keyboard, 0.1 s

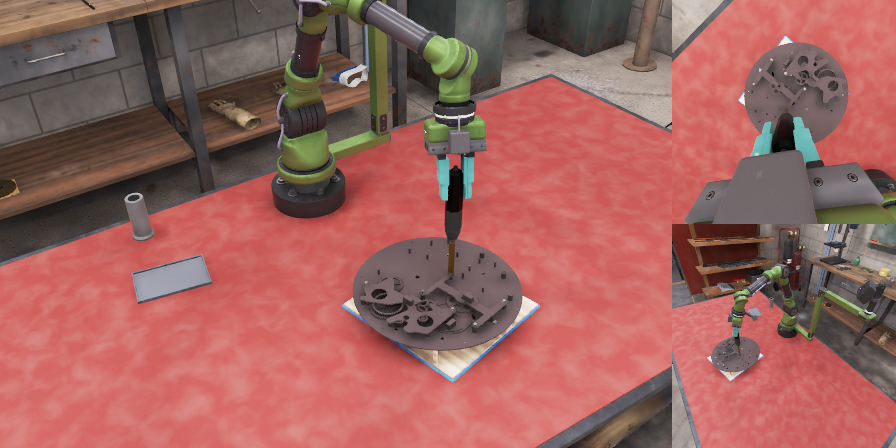R 163 677 1004, 1 97 -24, -100 0 -5, 28. Camera 917, -4 59 81, 100 6 0

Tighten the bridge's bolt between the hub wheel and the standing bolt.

> x28
